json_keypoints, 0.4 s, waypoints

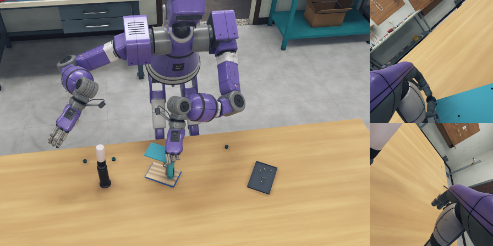R 391 -513 188, -18 -38 -91, 88 -48 3, 96, tips 15 -12 123, 21 105 125, 4 106 125, -13 106 122. L 555 -109 156, 3 -1 -100, -96 26 -3, 4, tips 17 -33 106, 18 -60 108, 6 -45 63, -10 -43 55. Base. Camera 1502 -246 1362, -68 13 -72, 17 99 3
{"right": {"points": [412.2, -467.5, 296.7, 340.0, -485.3, 186.1, 441.6, -541.0, 189.5], "thumb": [15.2, -12.0, 123.1], "index": [20.9, 104.6, 124.6], "middle": [4.1, 106.4, 125.2], "ring": [-12.7, 106.5, 121.6]}, "left": {"points": [550.9, -107.6, 276.0, 543.1, -105.4, 155.7, 566.2, -111.7, 156.4], "thumb": [17.2, -33.2, 106.0], "index": [18.1, -59.5, 107.9], "middle": [6.3, -44.8, 63.0], "ring": [-10.2, -43.1, 55.5]}, "base": [0.0, 0.0, 0.000]}

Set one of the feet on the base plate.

{"right": {"thumb": [15.1, -12.0, 123.1], "index": [21.0, 105.9, 124.4], "middle": [4.2, 105.9, 125.0], "ring": [-12.7, 106.6, 121.6]}, "left": {"points": [551.0, -107.3, 271.1, 545.0, -105.5, 150.8, 564.3, -110.8, 151.4], "thumb": [16.8, -36.2, 104.0], "index": [19.2, -53.9, 105.2], "middle": [6.3, -44.9, 63.0], "ring": [-10.2, -42.6, 55.5]}, "base": [0.1, -0.2, 0.000]}
